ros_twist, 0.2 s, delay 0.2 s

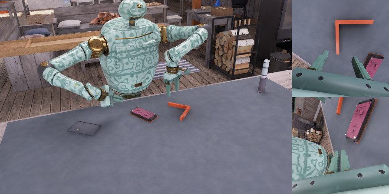R 382 -228 848, -16 83 -54, 68 -30 -67, 6. L 485 53 864, 0 0 -100, 34 -94 0, 68. Base. Camera 1531 -666 1503, -78 41 -47, 49 87 -5

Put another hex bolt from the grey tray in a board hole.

right_twist: {linear: {x: 0.084, y: 0.063, z: -0.023}, angular: {x: 0.61, y: -0.76, z: 0.63}}
right_gripper: {position: 0.004}
left_twist: {linear: {x: 0.000, y: 0.000, z: 0.000}, angular: {x: 0.00, y: 0.00, z: 0.00}}
left_gripper: {position: 0.068}
cmd_vel: {linear: {x: 0.000, y: 0.000}, angular: {z: 0.00}}
